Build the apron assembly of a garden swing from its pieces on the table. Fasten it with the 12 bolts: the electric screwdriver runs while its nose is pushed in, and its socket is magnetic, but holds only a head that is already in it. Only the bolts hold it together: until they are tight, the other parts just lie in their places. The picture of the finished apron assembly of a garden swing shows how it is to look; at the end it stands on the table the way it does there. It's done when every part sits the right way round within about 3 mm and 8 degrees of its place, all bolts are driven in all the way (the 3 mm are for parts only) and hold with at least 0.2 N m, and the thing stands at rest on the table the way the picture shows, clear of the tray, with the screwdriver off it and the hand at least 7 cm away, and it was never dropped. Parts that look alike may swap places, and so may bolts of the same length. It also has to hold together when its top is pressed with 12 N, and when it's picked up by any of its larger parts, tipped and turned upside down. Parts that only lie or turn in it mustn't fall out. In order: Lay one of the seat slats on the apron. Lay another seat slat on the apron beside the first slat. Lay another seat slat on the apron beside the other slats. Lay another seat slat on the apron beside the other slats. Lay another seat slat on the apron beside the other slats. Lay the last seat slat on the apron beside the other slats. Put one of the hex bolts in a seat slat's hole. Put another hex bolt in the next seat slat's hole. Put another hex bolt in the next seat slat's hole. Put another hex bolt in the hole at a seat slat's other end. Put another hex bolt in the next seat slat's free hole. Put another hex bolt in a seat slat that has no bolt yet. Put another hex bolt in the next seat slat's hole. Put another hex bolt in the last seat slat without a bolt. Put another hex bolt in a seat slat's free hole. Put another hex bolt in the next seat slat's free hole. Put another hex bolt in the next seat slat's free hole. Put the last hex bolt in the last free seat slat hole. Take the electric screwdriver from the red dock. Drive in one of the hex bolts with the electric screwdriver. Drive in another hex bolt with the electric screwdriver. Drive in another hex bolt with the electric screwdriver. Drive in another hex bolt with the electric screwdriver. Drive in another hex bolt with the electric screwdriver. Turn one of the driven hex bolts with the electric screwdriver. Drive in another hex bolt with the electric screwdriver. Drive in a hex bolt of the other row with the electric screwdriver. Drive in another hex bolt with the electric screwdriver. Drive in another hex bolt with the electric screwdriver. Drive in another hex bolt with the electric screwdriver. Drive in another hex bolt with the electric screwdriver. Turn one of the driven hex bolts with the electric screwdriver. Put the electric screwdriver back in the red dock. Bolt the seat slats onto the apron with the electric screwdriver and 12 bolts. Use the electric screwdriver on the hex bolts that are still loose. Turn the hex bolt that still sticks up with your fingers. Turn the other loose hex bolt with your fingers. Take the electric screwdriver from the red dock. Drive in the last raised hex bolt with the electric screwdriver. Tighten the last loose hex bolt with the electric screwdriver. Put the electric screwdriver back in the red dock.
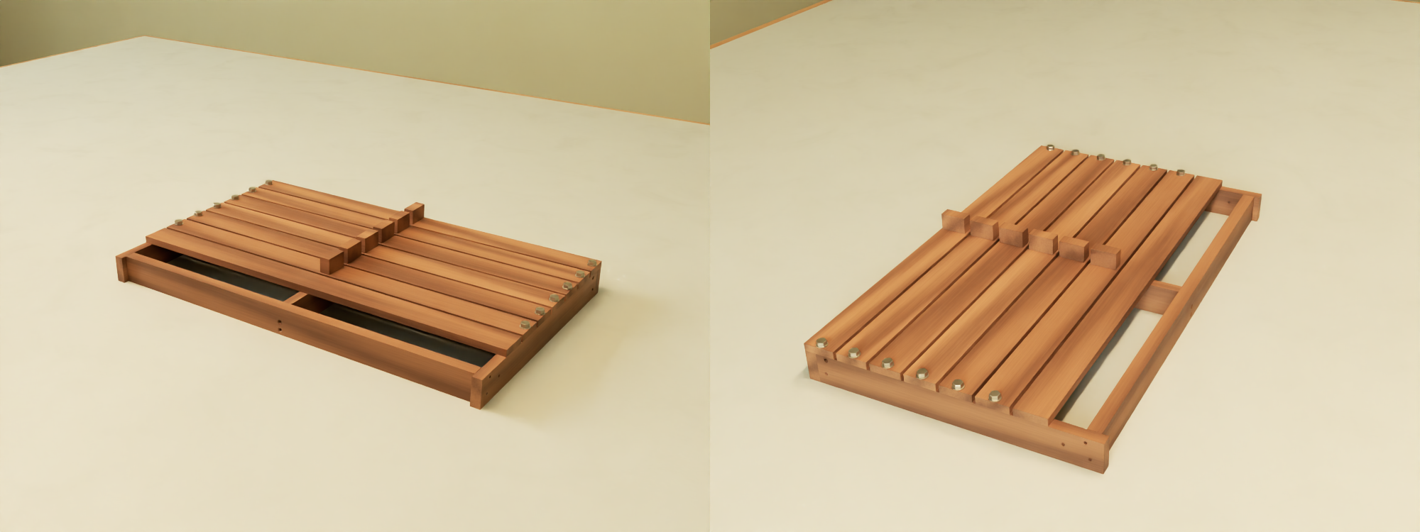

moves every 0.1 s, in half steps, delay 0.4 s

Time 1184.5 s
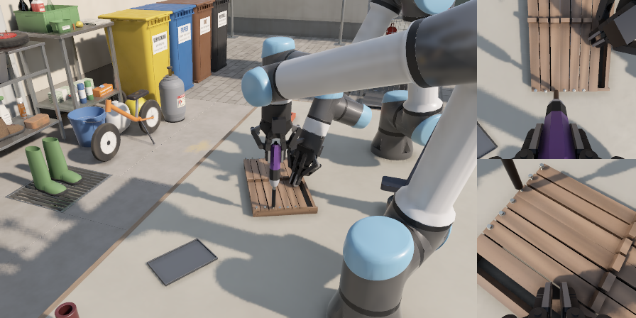C528 R542662519466590473438500578009 L523625487500600500600500508027

L497502504
L497500504
hold
hold
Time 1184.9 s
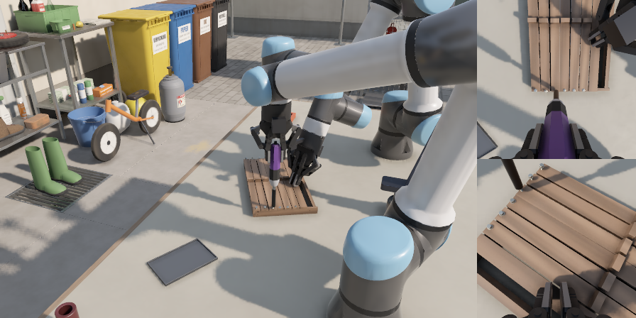C528 R542662519466590473438500578009 L523625488500600500600500508027

hold
hold
hold
hold
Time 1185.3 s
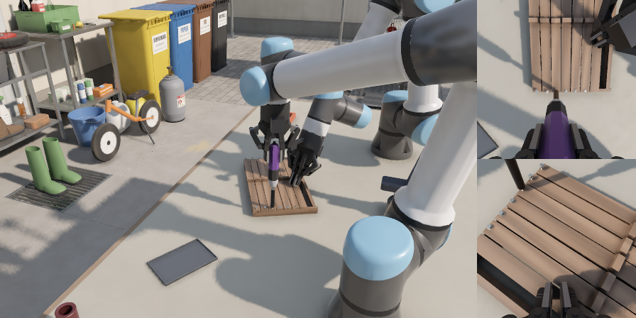C528 R542662519466590473438500578009 L522625488500600499600500508027

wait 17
L499502503
hold
L497502504
hold
hold
hold
hold
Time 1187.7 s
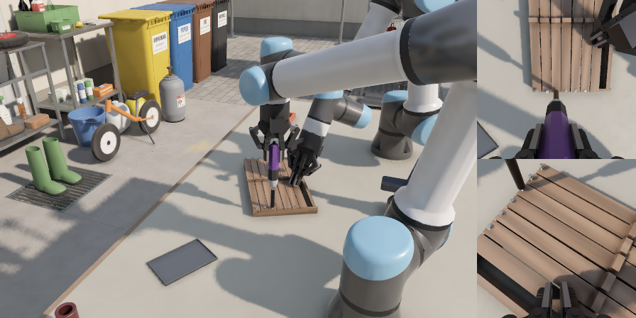C528 R542662519466590473438500578009 L522625488501600499600499508027

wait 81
L499502503
L500502504
hold
L500502504
hold
hold
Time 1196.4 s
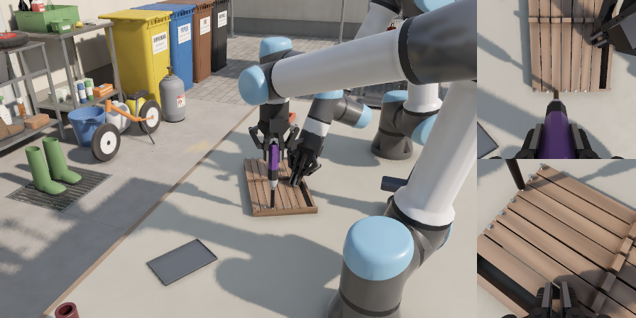C528 R542662519466590473438500578009 L522625488501600498600499508027

L499500503
hold
hold
hold
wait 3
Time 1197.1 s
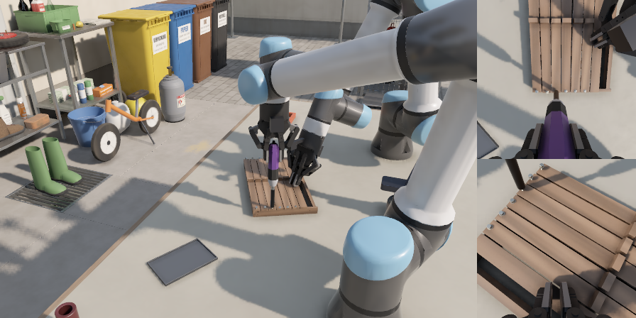C528 R542662519466590473438500578009 L522625489501600498600499508027

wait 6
L499504503
L499508503
L499508503
L501508502
L501508502
L501508502
L500510500
hold
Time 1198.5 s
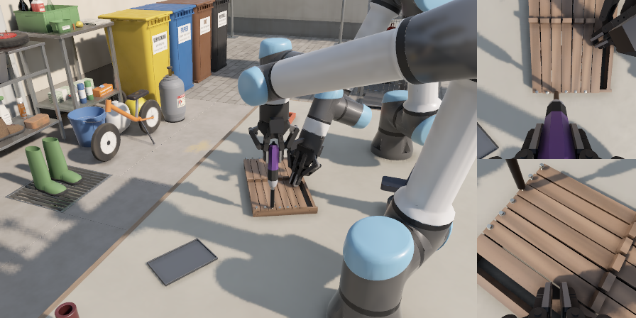C528 R542662519466590473438500578009 L522626489501600498600499508027

L502510499
L502510499
L502512499
hold
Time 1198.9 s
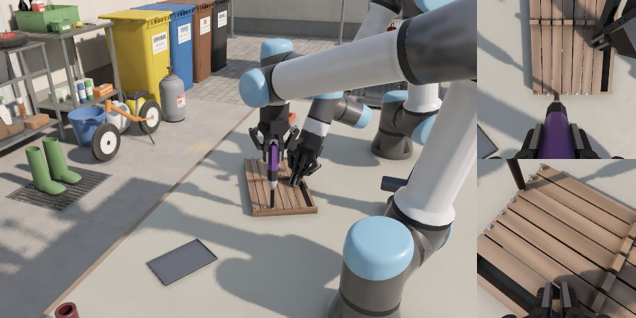C528 R542662519466590473438500578009 L522627489500600500600500509027

hold
L503514496
L503512494
L502512492
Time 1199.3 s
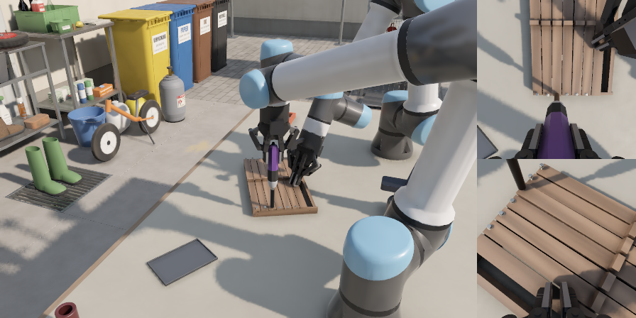C528 R542662519466590473438500578009 L522627489500600500600500509028

L502512492
L502512495
hold
L501512497
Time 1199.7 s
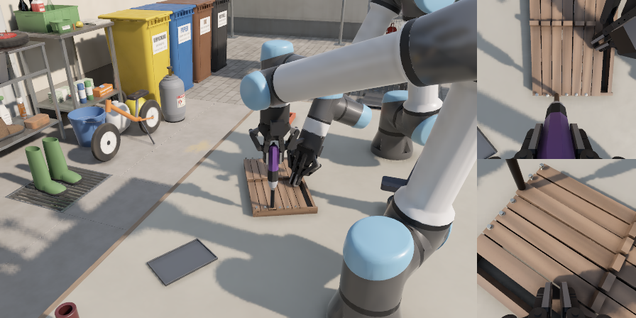C528 R542662519466590473438500578009 L522627489500600502600500509028

hold
hold
hold
hold
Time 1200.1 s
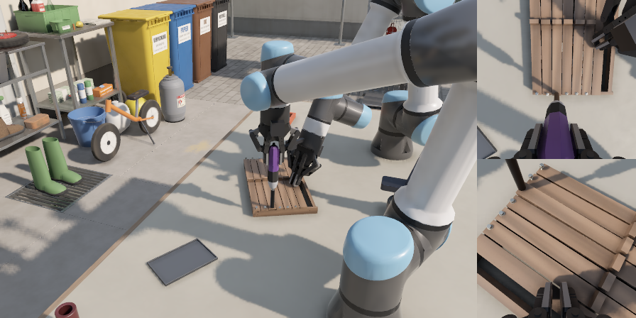C528 R542662519466590473438500578009 L522627488500600501600500509028

hold
L504512498
R502518499
L501512497
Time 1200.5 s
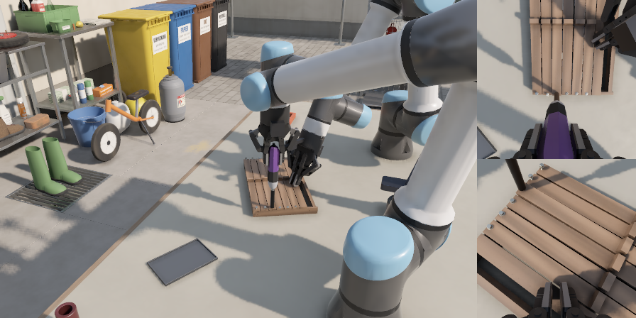C528 R542662519466590473438500578009 L522627488500600501600500509029

hold
L501510497500502500490
L502512499498502501490
L502512499497502499490
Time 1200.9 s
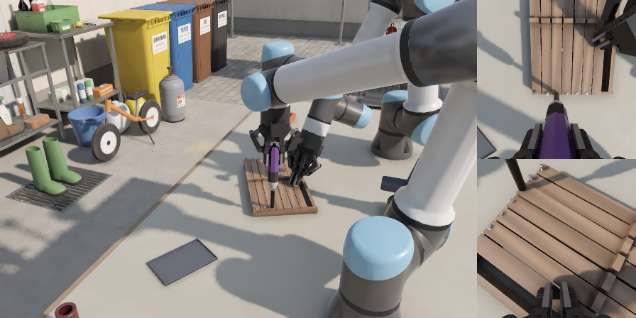C528 R542662519465590473438500578009 L522628488500600501600500509028

hold
hold
hold
L501514497
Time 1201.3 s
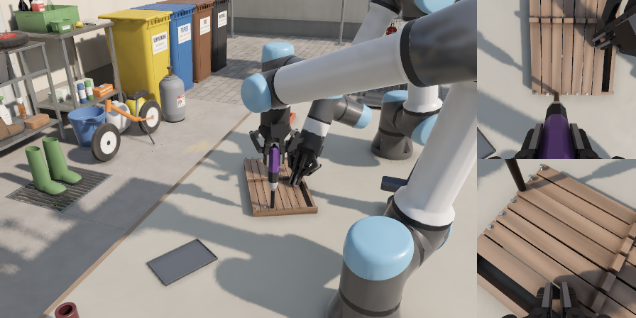C528 R542662519465590473438500578009 L522628488500600500600500510027

hold
hold
hold
hold
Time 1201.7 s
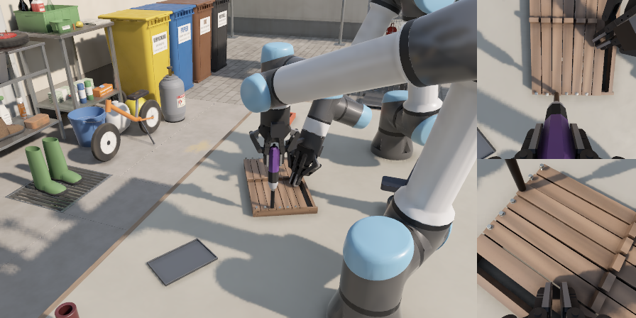C528 R542662519465590473438500578009 L522628488500600500600500510027

hold
hold
hold
hold
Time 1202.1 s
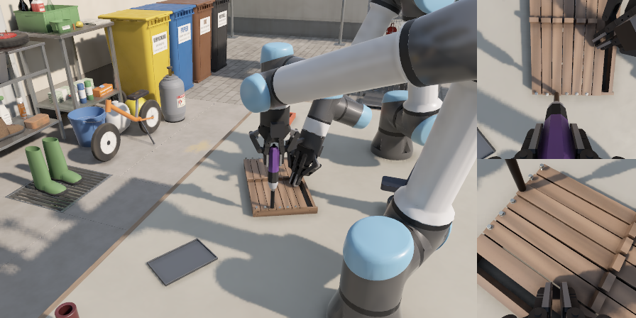C528 R542662519465590473438500578009 L522628488500600500600500510027

hold
hold
L502512499
hold
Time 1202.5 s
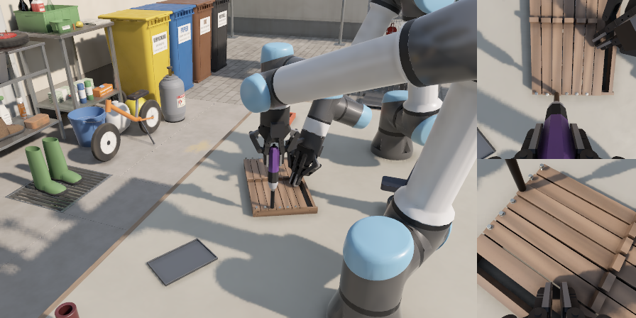C528 R542662519465590473438500578009 L522628488500600500600500510027

R502516499
L501514497
hold
hold
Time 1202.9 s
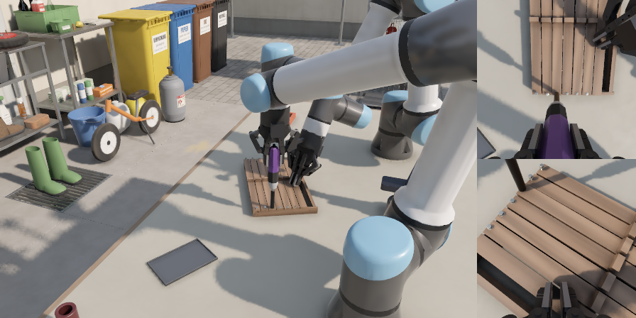C528 R542662519465590473438500578009 L522628488500600500600500510028

R502518499
hold
hold
hold
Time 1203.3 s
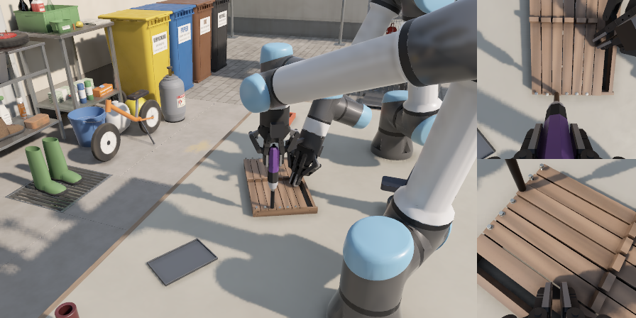C528 R542662519465590473438500578009 L522628488500600500600500510028

hold
hold
hold
hold
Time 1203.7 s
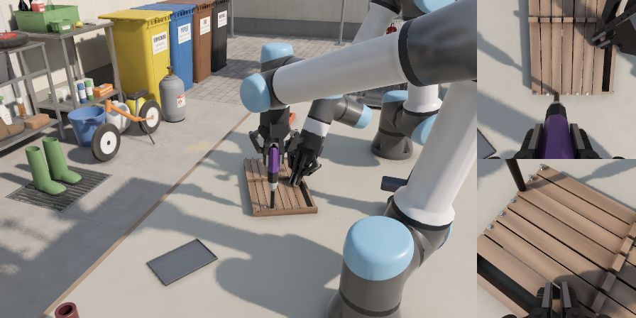C528 R542662519465590473438500578009 L522628488500600500600500509028

hold
hold
hold
hold
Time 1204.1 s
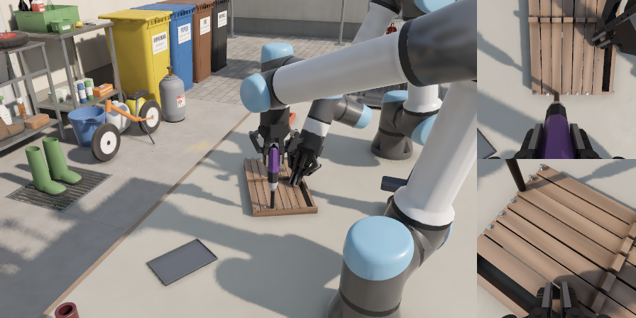C528 R542662519465590473438500578009 L522628488500600500600500509028

hold
hold
hold
hold
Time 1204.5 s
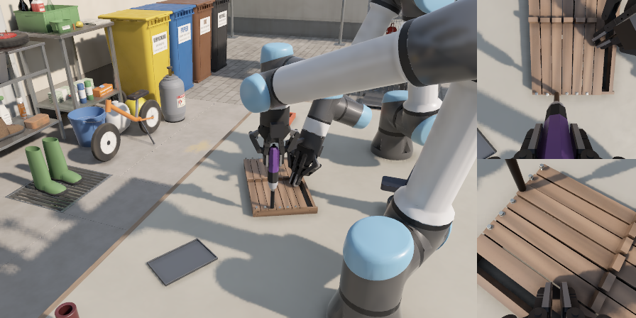C528 R542662519465590473438500578009 L522628488500600500600500509028

hold
hold
hold
hold
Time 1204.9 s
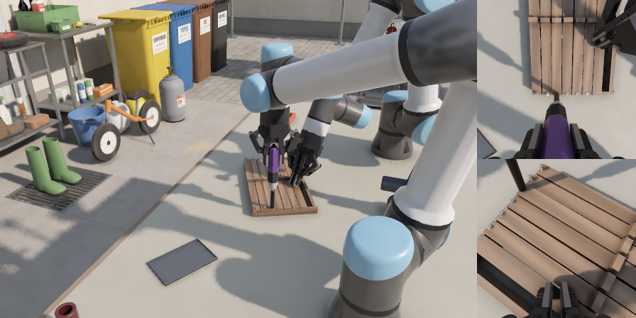C528 R542662519465590473438500578009 L522628488500600500600500509028

hold
hold
hold
hold
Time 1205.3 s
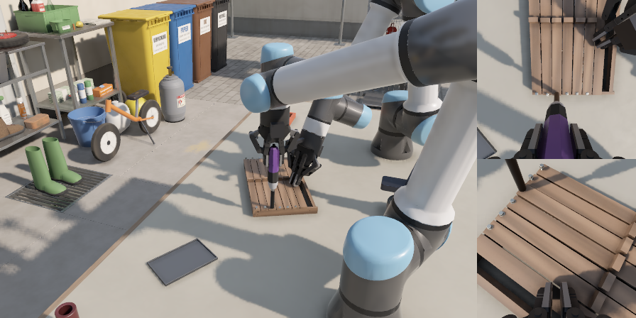C528 R542662519465590473438500578009 L522628488500600500600500509028

hold
hold
hold
hold
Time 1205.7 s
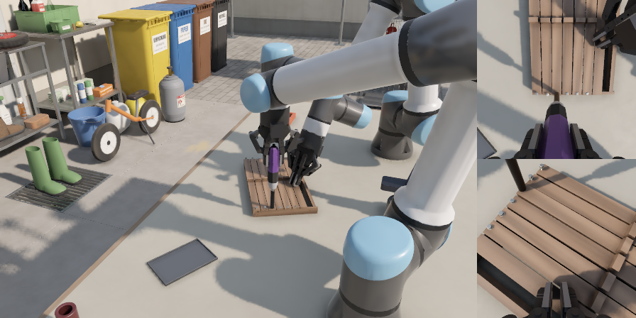C528 R542662519465590473438500578009 L522628488500600500600500509028

hold
hold
hold
hold
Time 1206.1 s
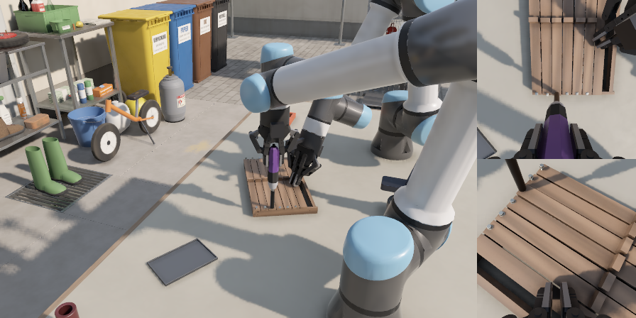C528 R542662519465590473438500578009 L522628488500600500600500509028

hold
hold
L504512498
L504500498
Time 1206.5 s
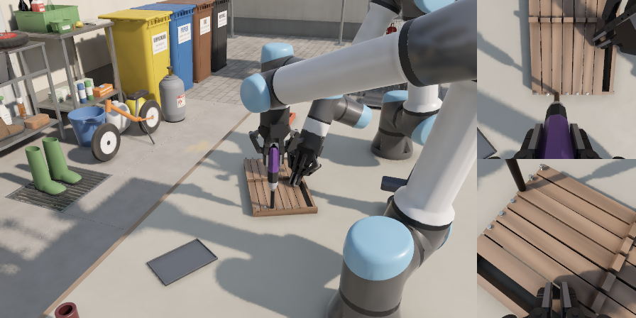C528 R542662519465590473438500578009 L522628488500600500600500509028

L502486499
L501474497
L501466497
L494468497
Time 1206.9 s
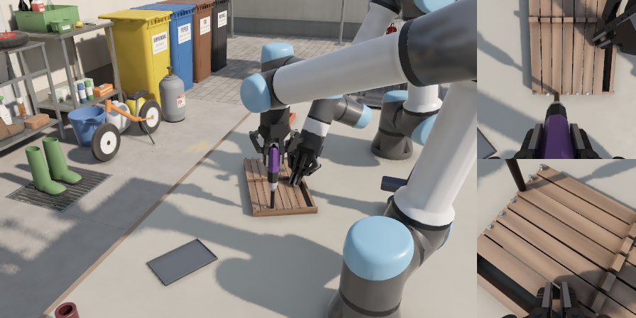C528 R542662519465590473438500578009 L522628488499600500600501509028

L485478494
L476490490500500500500
L473500488
L478502489
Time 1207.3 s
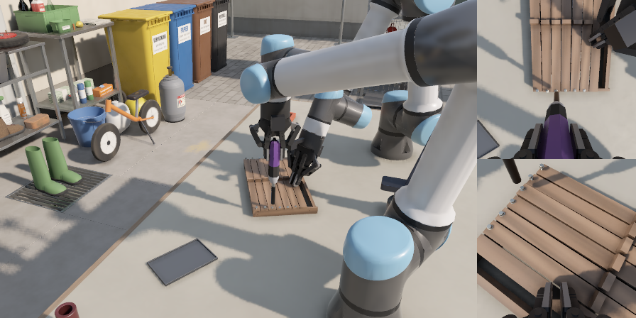C528 R542662519465590473438500578009 L522622488500600500600500509028

hold
hold
hold
hold
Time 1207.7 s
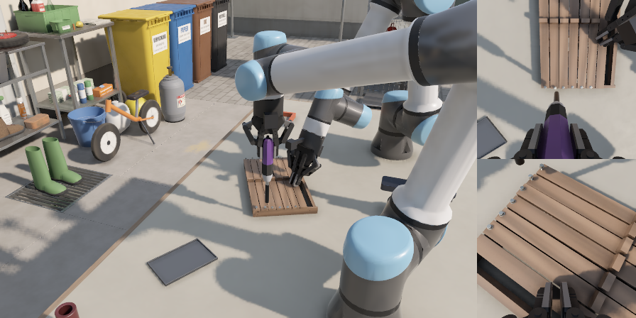C528 R542662519465590473438500578009 L517621485500600500600500509028

hold
hold
hold
hold
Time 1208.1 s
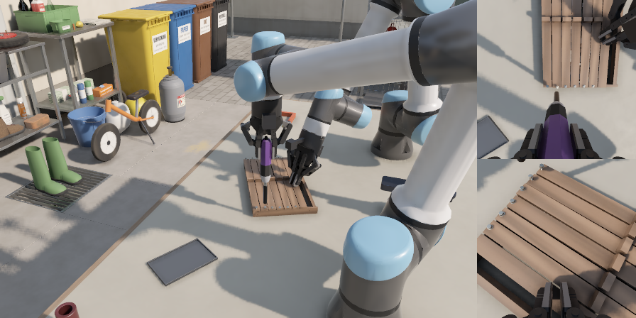C528 R542662519465590473438500578009 L517621485500600500600500509028

hold
hold
hold
hold
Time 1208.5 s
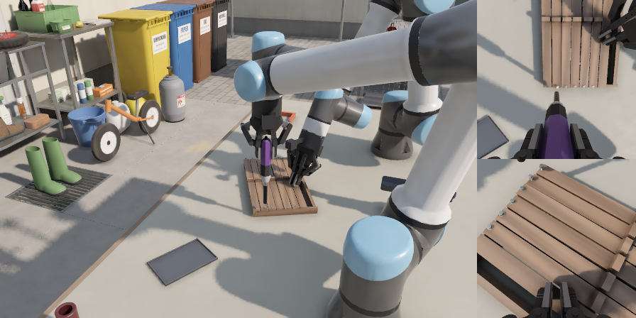C528 R542662519465590473438500578009 L517621485500600500600500509028

hold
hold
hold
hold
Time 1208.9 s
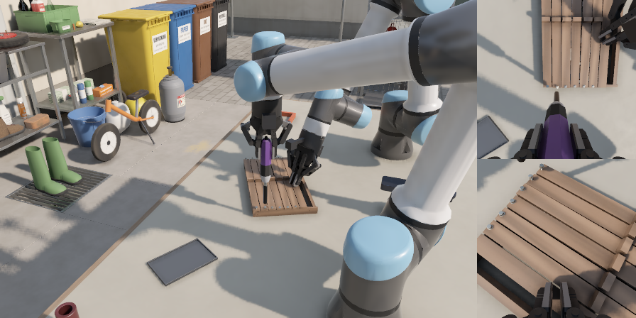C528 R542662519465590473438500578009 L517621485500600500600500509028

hold
hold
hold
hold
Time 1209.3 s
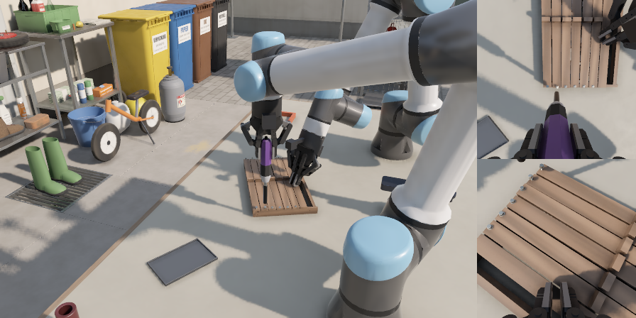C528 R542662519465590473438500578009 L517621485500600500600500509028

hold
hold
hold
hold
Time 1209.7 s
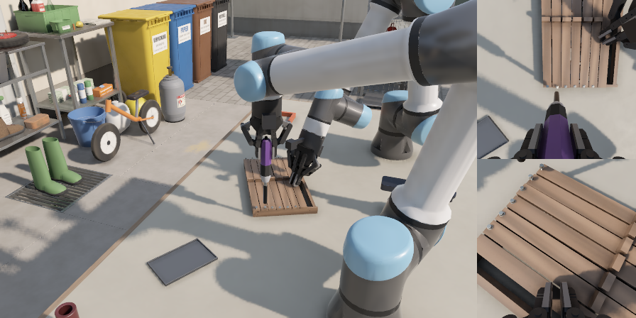C528 R542662519465590473438500578009 L517621485500600500600500509028

hold
hold
hold
hold
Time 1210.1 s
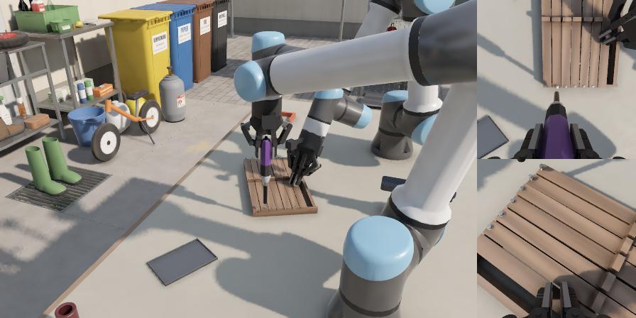C528 R542662519465590473438500578009 L517621485500600500600500509028

hold
hold
hold
hold
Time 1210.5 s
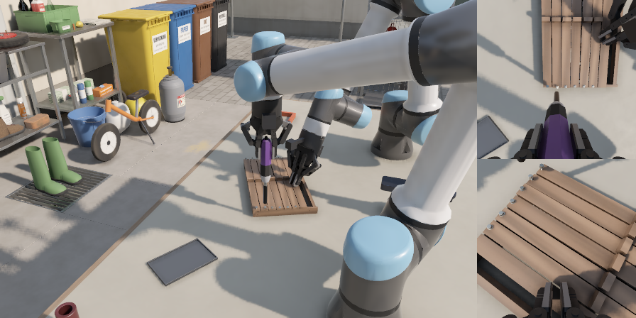C528 R542662519465590473438500578009 L517621485500600500600500509028

hold
hold
hold
hold
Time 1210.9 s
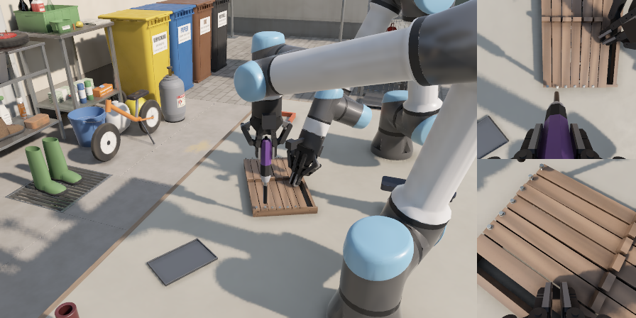C528 R542662519465590473438500578009 L517621485500600500600500509028

hold
hold
hold
hold
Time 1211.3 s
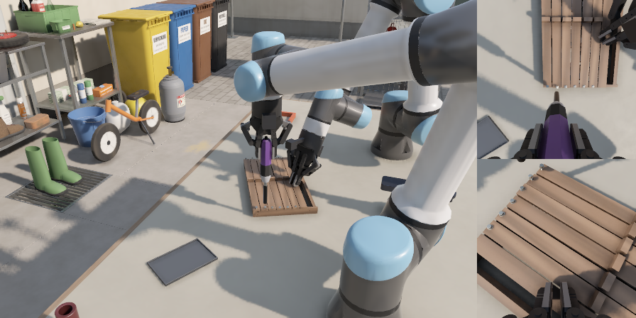C528 R542662519465590473438500578009 L517621485500600500600500509028

hold
hold
hold
hold
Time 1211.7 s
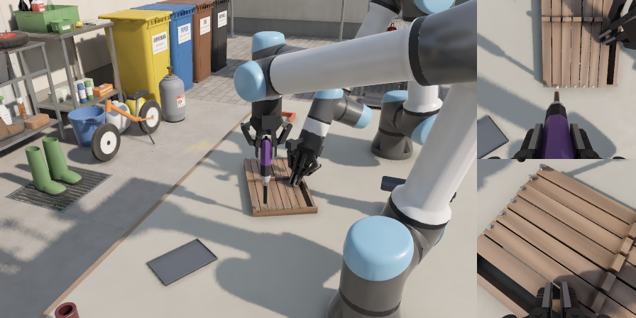C528 R542662519465590473438500578009 L517621485500600500600500509028

hold
hold
L499502503
L499508507
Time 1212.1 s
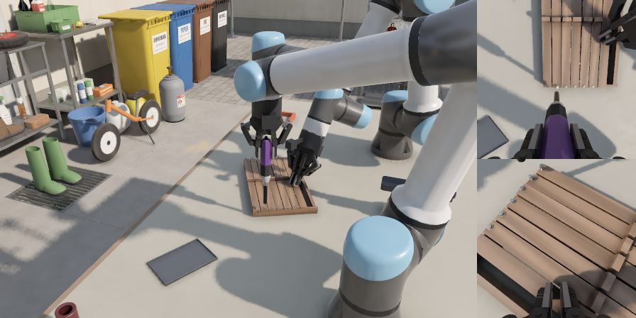C528 R542662519465590473438500578009 L517621485500600500600500509028

L501514511
L501514511
L499512507
L499508503
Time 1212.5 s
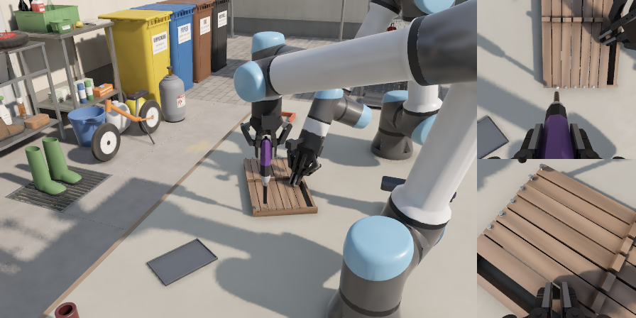C528 R542662519465590473438500578009 L517622486500600500600500509028

L501504502
hold
hold
hold
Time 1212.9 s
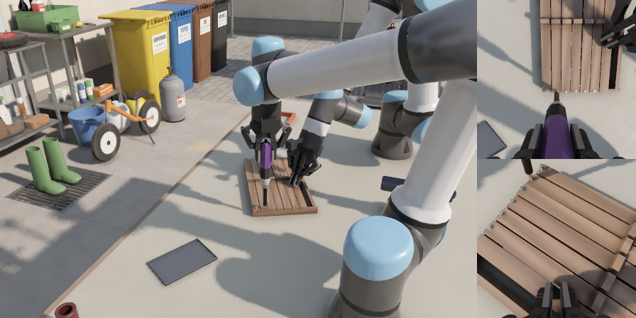C528 R542662519465590473438500578009 L517625488500600500600500509028

hold
hold
hold
hold
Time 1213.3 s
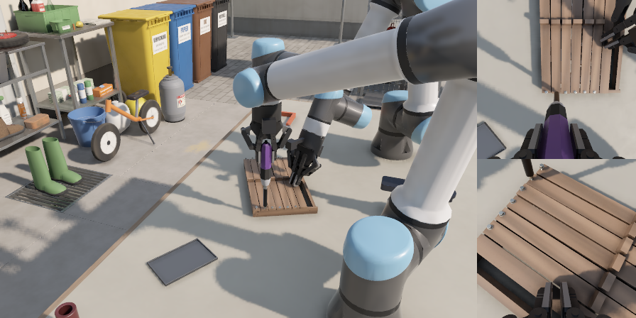C528 R542662519465590473438500578009 L517625488500600500600500509028

hold
hold
hold
hold
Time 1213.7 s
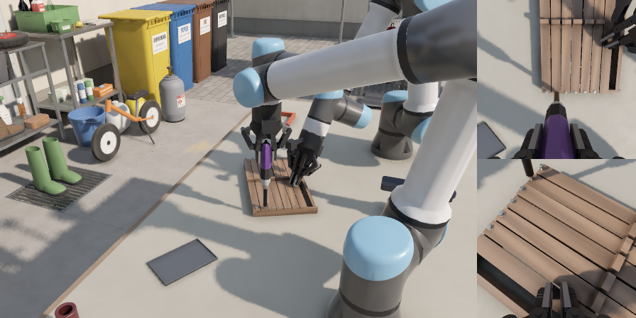C528 R542662519465590473438500578009 L517625488500600500600500509028

hold
hold
hold
hold
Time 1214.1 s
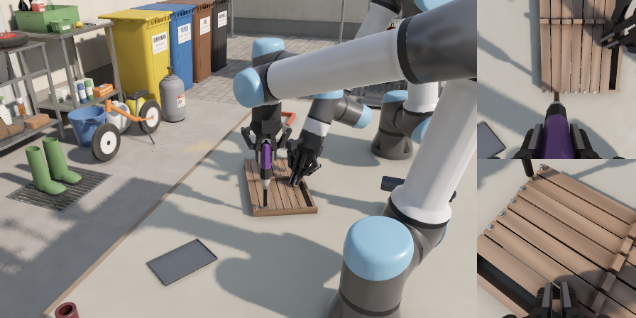C528 R542662519465590473438500578009 L517625488500600500600500509028

hold
hold
hold
hold
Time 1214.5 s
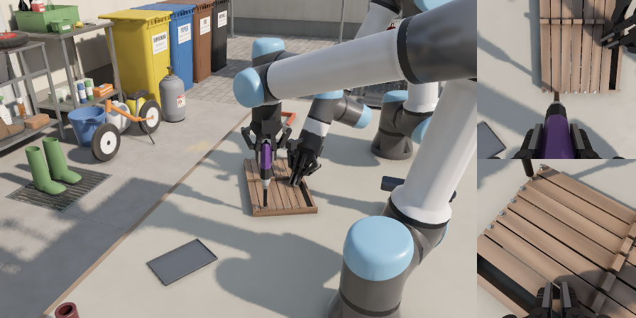C528 R542662519465590473438500578009 L517625488500600500600500509028

hold
hold
hold
hold
